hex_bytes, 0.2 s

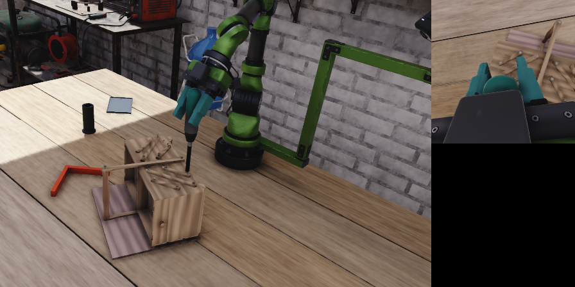R -20 384 795, -38 79 -48, -78 0 63, 37. Camera 708, 6 49 87, 99 -12 0

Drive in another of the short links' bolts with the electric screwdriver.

7FB7FE810800800800B60
